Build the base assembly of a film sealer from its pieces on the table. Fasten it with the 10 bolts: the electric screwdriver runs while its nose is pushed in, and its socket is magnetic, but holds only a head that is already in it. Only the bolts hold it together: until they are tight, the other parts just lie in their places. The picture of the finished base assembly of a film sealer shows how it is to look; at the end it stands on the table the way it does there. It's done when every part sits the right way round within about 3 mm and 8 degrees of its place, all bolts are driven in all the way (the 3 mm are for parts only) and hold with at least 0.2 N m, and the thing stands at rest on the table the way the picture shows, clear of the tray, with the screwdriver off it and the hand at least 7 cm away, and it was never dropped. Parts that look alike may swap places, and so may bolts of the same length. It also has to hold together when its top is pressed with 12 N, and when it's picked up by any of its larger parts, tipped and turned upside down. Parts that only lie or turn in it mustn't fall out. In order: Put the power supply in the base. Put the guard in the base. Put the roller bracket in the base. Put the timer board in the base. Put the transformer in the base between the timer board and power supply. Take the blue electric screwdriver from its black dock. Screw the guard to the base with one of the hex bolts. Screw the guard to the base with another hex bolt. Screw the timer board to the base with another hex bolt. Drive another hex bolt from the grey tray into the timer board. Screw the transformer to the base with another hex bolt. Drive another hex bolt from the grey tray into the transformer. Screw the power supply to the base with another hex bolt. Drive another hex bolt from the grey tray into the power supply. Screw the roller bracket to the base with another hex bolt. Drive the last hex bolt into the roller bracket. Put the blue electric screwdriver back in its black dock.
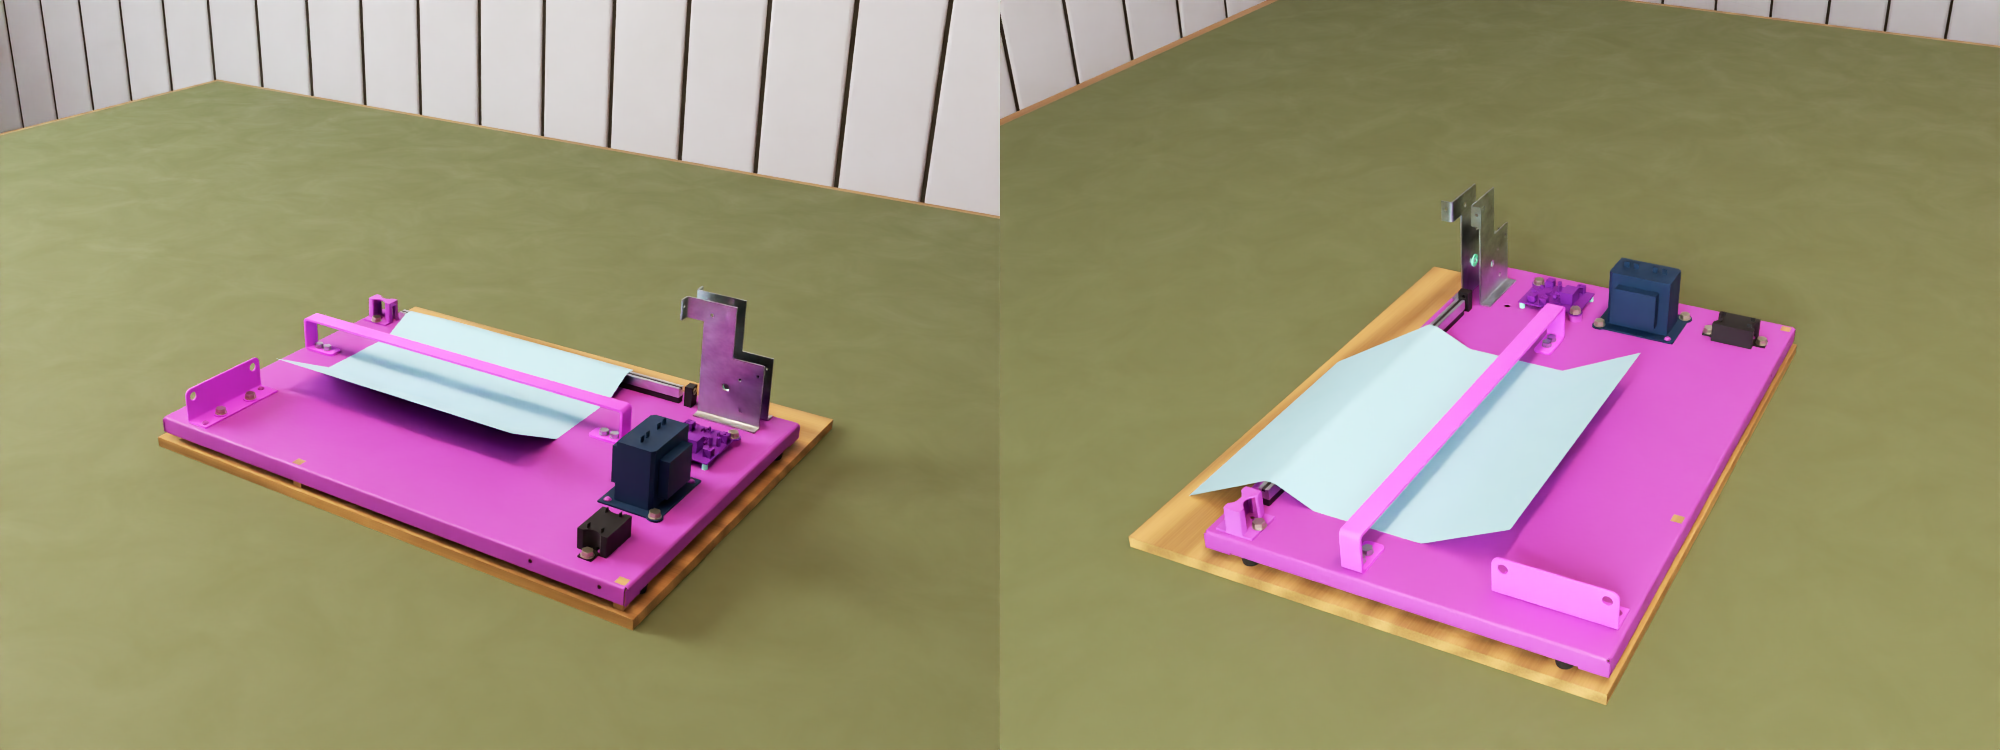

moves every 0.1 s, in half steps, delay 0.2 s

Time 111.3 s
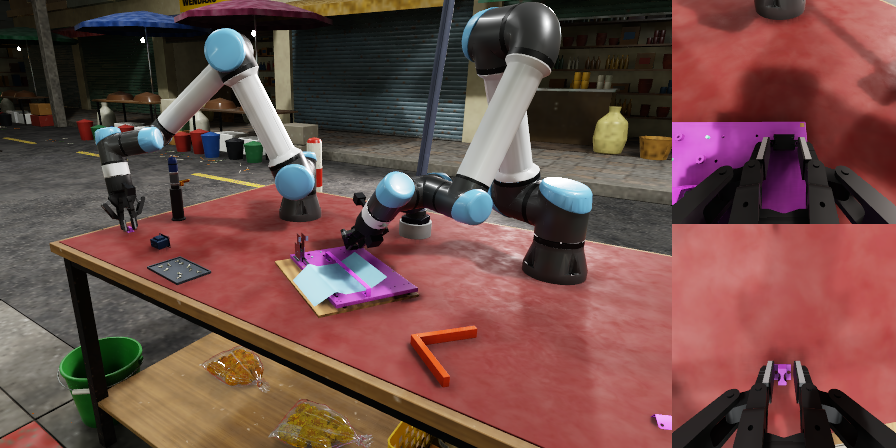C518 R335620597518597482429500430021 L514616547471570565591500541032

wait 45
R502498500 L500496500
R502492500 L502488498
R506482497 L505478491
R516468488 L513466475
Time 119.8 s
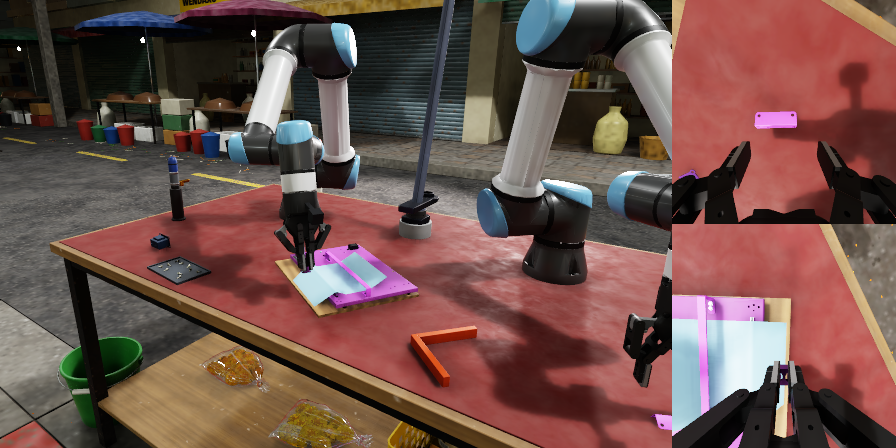C518 R487605484509597479410499456008 L625612391498600493401499515073

R547530462
R529524476 L500500498
R516514486
hold
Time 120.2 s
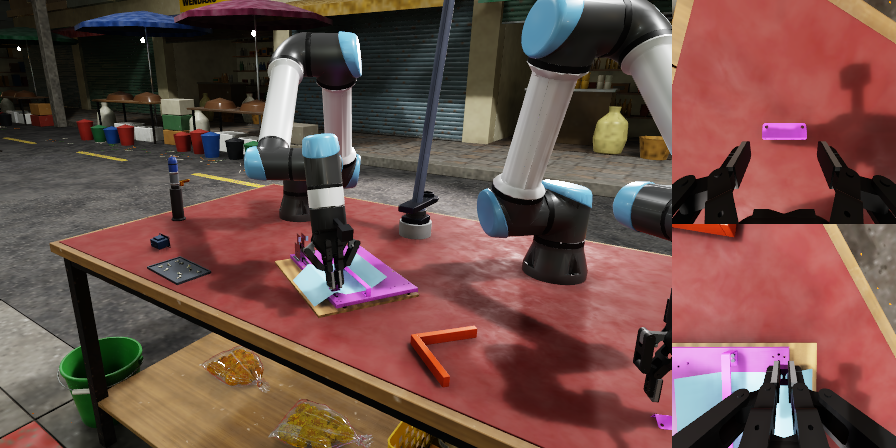C518 R502611473511597478409501459008 L626615389499600493401500514073

hold
hold
hold
hold
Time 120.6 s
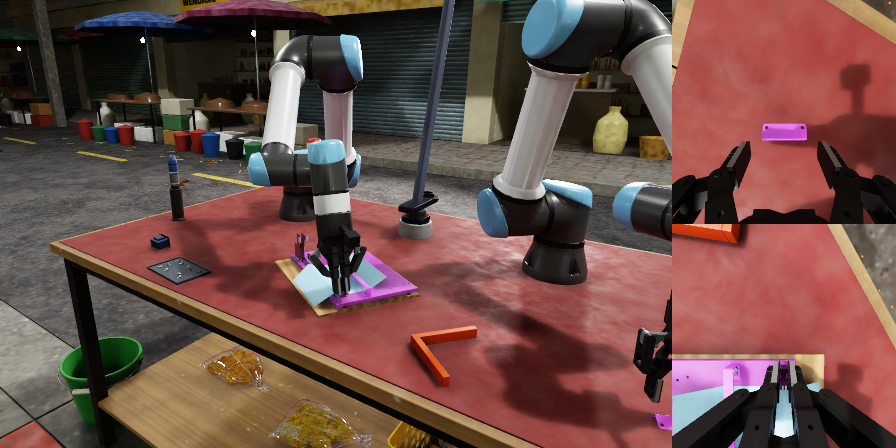C518 R504612471512597477409501459008 L626615389499600492401500514073

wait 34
R500502500
R500504500
R500508502
R500510502
R500512502
